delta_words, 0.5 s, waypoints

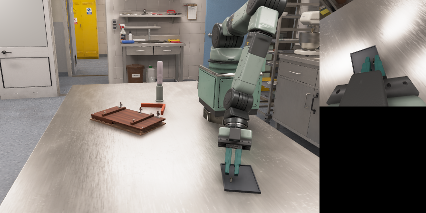R 209 410 721, -19 74 -64, -96 0 28, 15. Camera 443, 0 29 96, 100 0 0

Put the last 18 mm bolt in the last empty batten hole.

R down 6 open 1
